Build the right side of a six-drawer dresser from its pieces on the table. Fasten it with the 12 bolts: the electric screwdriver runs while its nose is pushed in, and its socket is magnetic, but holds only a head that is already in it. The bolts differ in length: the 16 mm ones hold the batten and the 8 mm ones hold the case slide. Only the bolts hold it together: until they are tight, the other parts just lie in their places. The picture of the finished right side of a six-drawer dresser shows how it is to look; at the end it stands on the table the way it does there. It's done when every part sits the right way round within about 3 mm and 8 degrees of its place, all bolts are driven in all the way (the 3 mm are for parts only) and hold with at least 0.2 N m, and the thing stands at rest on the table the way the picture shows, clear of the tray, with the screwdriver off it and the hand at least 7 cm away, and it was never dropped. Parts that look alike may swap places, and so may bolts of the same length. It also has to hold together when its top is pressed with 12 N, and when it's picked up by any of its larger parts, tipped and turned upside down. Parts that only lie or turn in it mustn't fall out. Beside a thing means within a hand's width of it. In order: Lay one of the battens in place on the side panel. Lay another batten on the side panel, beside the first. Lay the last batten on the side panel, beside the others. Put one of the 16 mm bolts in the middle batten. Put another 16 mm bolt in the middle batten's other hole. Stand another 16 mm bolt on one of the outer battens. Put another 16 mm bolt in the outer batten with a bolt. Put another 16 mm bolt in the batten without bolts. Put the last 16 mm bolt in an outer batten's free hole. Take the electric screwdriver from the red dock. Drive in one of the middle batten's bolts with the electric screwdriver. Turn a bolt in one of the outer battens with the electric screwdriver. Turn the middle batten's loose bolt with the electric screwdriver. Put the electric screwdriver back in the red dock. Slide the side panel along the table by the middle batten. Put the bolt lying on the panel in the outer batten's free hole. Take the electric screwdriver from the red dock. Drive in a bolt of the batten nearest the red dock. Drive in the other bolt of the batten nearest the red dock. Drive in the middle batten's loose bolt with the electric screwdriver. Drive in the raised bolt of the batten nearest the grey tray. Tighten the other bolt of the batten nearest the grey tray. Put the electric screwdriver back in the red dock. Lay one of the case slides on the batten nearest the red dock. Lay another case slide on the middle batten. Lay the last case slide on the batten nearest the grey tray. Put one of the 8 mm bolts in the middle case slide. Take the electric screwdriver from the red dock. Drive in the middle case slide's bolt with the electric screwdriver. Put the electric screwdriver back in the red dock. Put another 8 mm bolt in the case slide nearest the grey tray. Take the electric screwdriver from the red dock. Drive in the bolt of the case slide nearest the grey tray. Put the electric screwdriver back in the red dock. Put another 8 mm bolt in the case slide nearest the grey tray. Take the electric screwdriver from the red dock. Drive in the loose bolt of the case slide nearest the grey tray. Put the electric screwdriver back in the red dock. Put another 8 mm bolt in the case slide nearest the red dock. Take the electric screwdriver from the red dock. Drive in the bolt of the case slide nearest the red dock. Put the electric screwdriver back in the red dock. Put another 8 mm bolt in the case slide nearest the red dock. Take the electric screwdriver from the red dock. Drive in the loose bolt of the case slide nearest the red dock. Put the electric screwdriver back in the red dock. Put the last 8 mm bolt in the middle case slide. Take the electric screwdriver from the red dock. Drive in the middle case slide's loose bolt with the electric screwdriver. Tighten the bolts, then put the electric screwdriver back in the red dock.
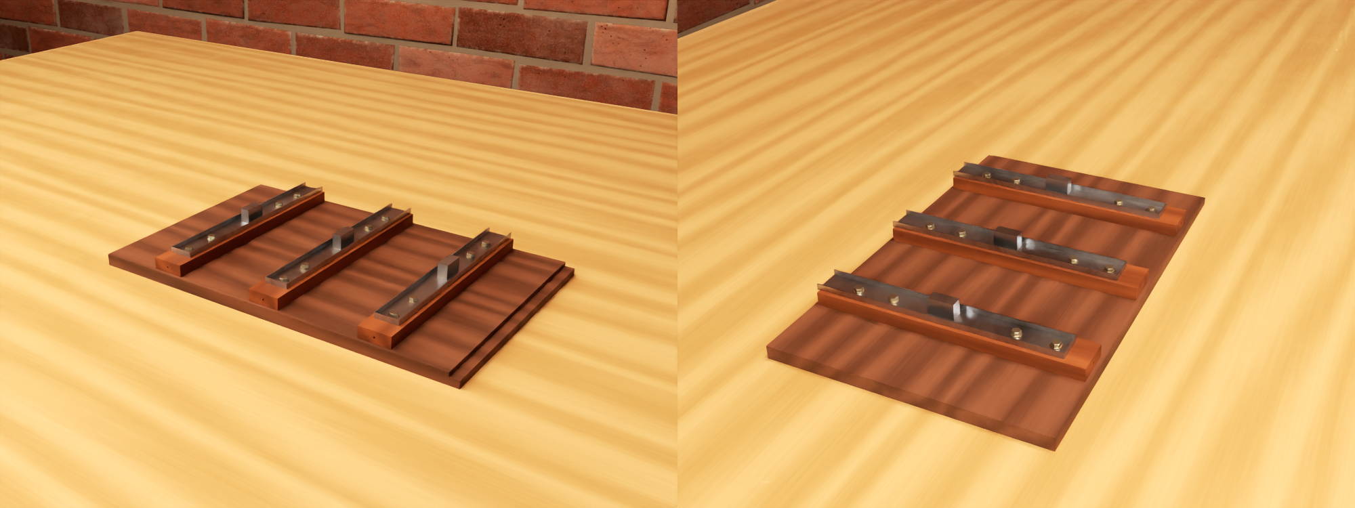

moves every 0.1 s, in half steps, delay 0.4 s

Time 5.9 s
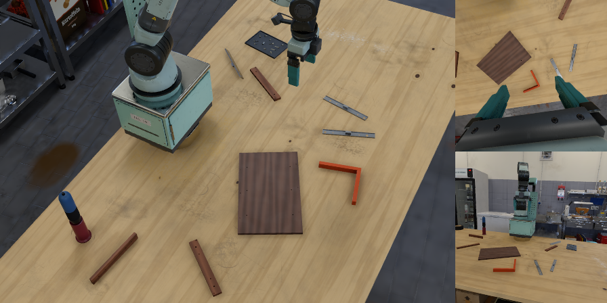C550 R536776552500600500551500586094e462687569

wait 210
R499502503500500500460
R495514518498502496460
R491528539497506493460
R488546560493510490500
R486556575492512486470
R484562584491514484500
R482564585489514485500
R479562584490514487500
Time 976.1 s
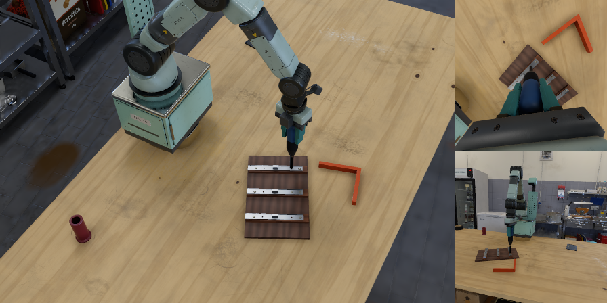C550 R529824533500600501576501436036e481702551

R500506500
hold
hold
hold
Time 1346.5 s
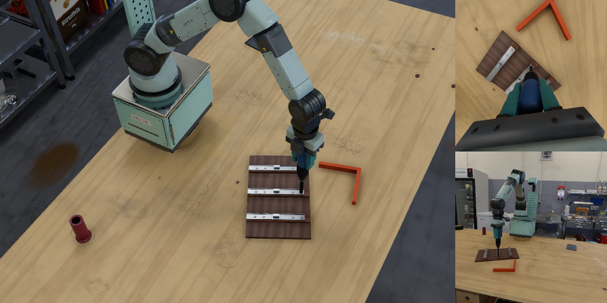C550 R535825510500600501576501436036e492711552

hold
hold
hold
hold
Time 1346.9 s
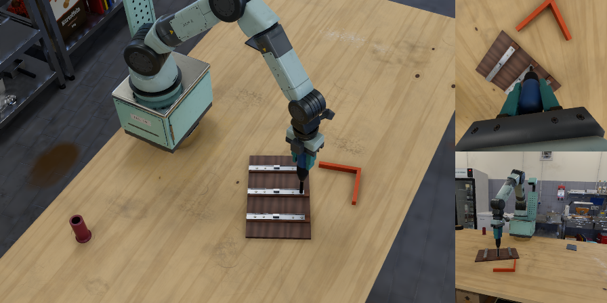C550 R535825509500600501576501436036e492711552

hold
hold
hold
hold
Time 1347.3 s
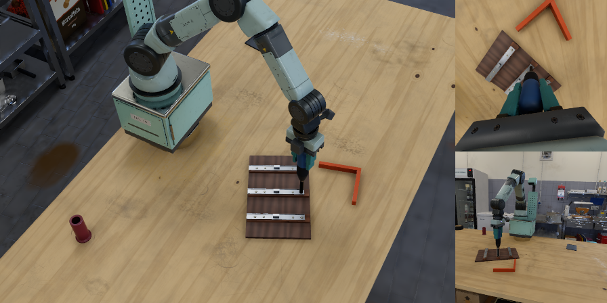C550 R535825509500600501576501436036e492712552

hold
hold
hold
hold
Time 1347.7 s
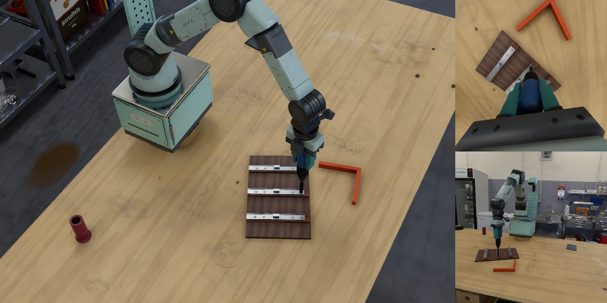C550 R535825509500600501576501435036e492712552

hold
hold
hold
hold
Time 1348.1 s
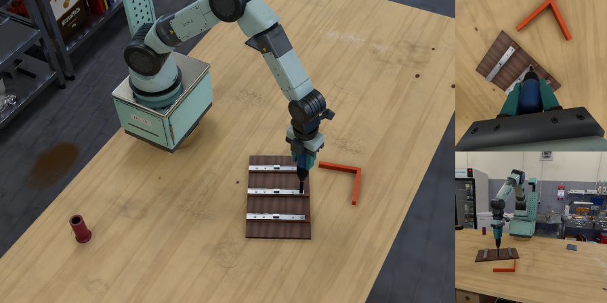C550 R535825509500600501576501435036e492712552

hold
hold
hold
hold
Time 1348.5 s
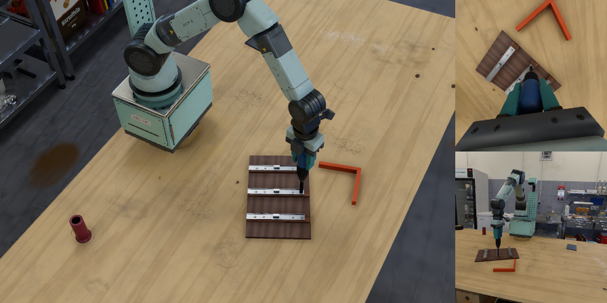C550 R535825509500600501576501435036e492712552

hold
hold
hold
hold
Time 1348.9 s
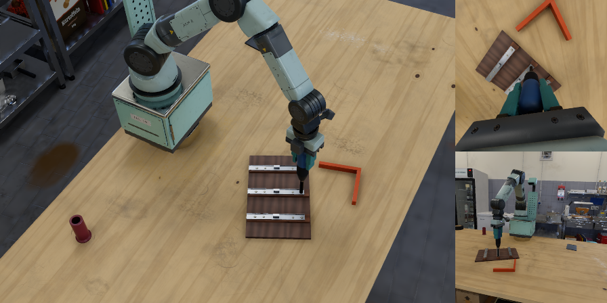C550 R535825509500600501576501435036e492712552

hold
hold
hold
hold
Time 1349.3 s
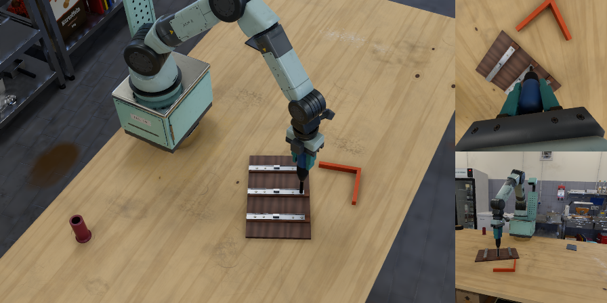C550 R535825509500600501576501435036e492712552

hold
hold
hold
hold
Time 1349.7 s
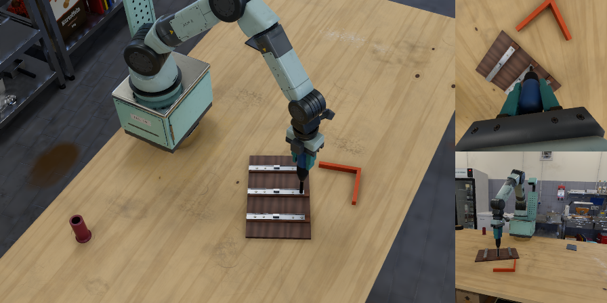C550 R535825509500600501576501435036e492712552

hold
hold
hold
hold
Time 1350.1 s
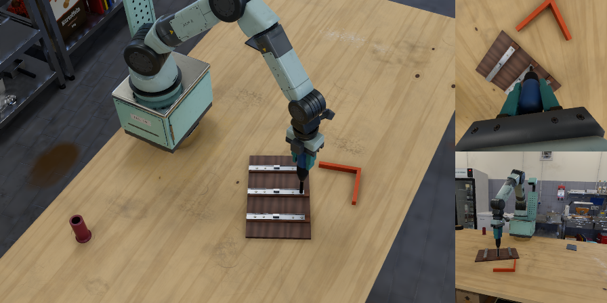C550 R535825509500600501576501435036e492712552

R499506498
R498502496504500498500
R498502486510500498500
R500502476519500498500
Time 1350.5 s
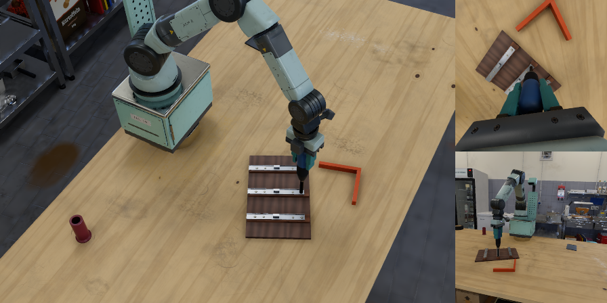C550 R535825509500600501576501435036e492712552

R500506467526500499500
R499508463528500498500
R499510463530500497500
R499512463530500497500
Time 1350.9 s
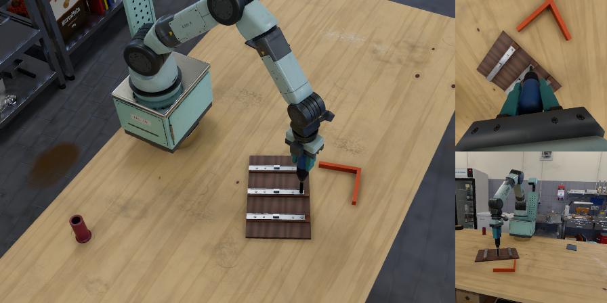C550 R534825508500600506577504436036e491712549

R500514467526500499500
R499512474522500499500
R499506483513500500500
R500496491506500499500
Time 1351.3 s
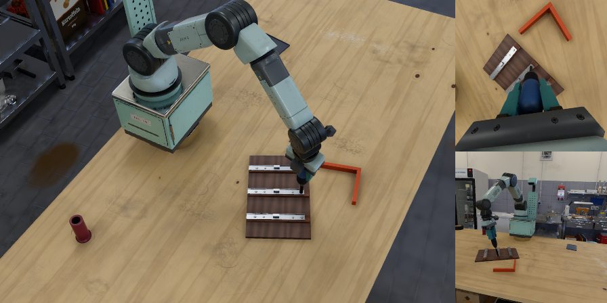C550 R534825500501596527577516438036e489719535

R500486500
R501476502498500501500
R500470504494500501500
R500466504489500501500
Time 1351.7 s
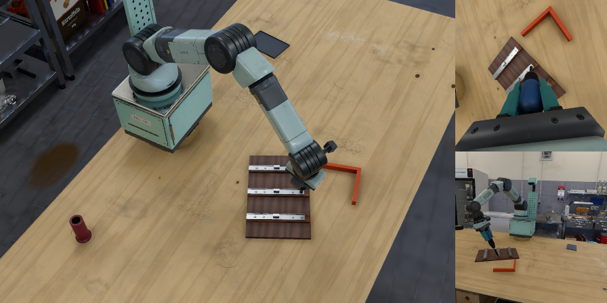C550 R534827495502591540577524441036e488729524

R496470491477502502500
R493478466463502501500
R494484452456500500500
R494486452457500502500
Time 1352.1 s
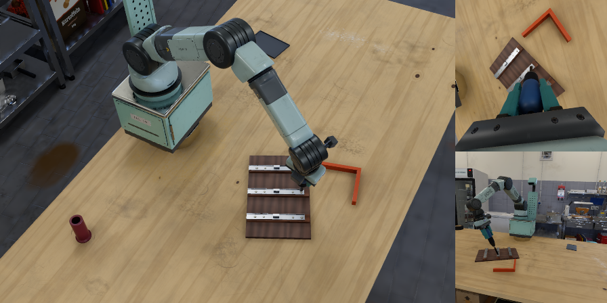C550 R534822496502593537577523440036e488726526

R495496465468498502500
R497506479480498500500
R496512491
R499506498
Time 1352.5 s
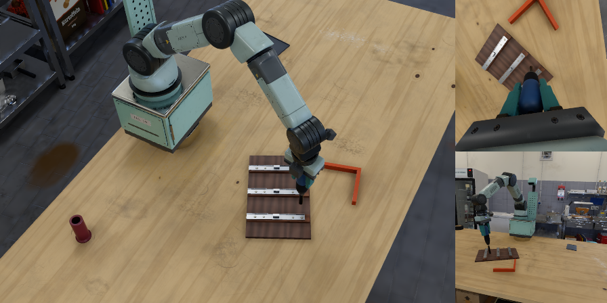C550 R532819489501599513576507436036e488718534

hold
hold
hold
hold
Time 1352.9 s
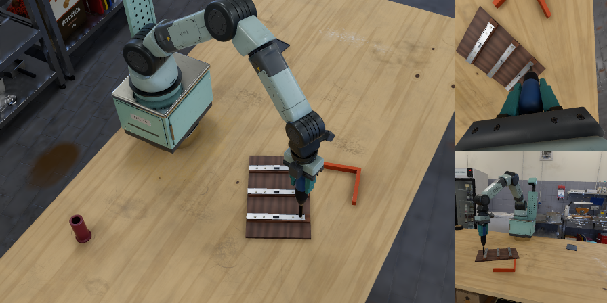C550 R532820485500600500577500436036e489716538

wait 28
R503502503
R508506507
R509510509
R505508506
R502504504
R503500501
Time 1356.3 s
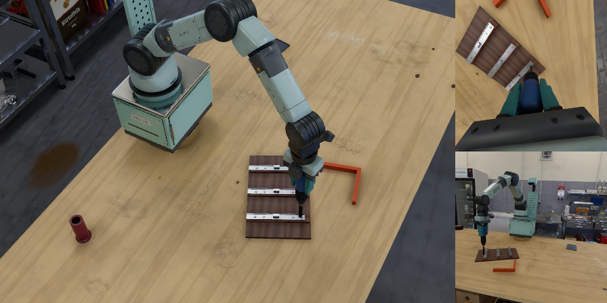C550 R532820485500600500577500436036e489716538

hold
R500498500
hold
hold
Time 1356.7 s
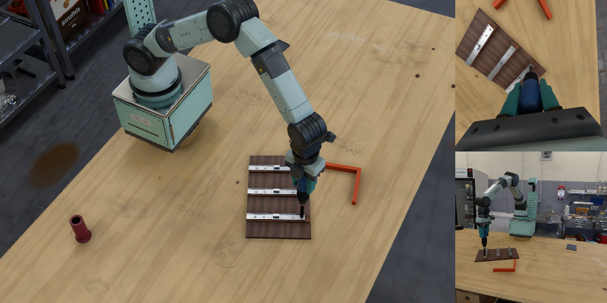C550 R533822487500600500577500436036e490717539

R500500500
R500506500
R500510500
R500510500
R500508500
R500508500
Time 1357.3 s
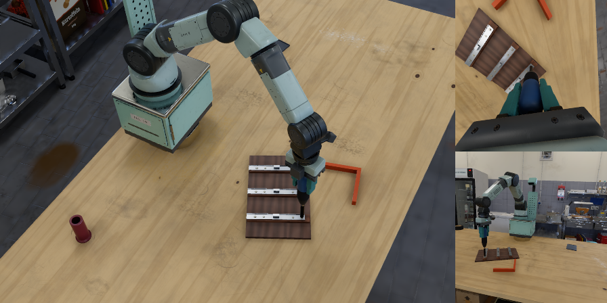C550 R533823487500600500577500436036e490717539

R500512500
R500508500
hold
hold
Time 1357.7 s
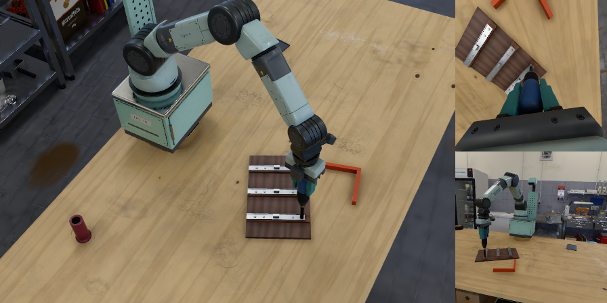C550 R533824487500600501577500436036e491719538

R500508500
hold
hold
hold
